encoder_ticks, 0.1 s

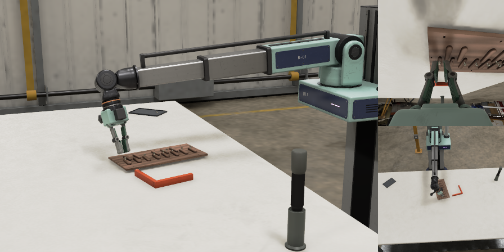R joints 2 86 211 211 21 -95 -111, 897 56 54, -14 36 -92, -94 -33 1, 12. Torso joints 600. Base. Camera 1272 1816 601, -31 -91 -26, -95 33 -1
2068,3024,211,211,2286,973,787,12,600,0,0,2048

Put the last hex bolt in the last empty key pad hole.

2096,3035,191,192,2260,1013,901,12,600,0,0,2048
